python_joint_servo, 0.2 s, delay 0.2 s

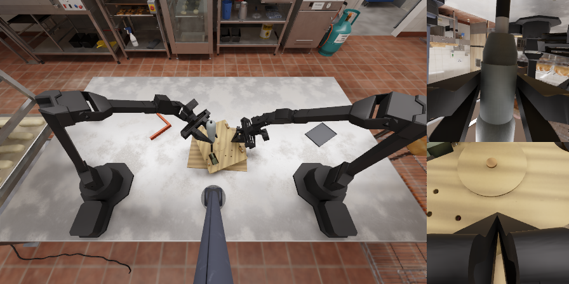R joints 51 8 123 50 30 -82, 260 -99 809, -3 58 -82, 100 4 0, 0. L joints 49 23 103 87 76 56, 203 2 931, -62 -76 -18, 77 -63 0, 29. Head 0 60. Camera -93 0 1412, 50 0 -87, 0 -100 0
right.servo_j([0.889, 0.148, 2.154, 0.872, 0.523, -1.429])
right.gripper.move(0.000)
left.servo_j([0.859, 0.393, 1.801, 1.524, 1.329, 0.969])
left.gripper.move(0.029)
head.move(0.001, 1.046)

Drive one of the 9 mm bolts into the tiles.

left.servo_j([0.860, 0.400, 1.802, 1.524, 1.329, 0.961])
left.gripper.move(0.019)
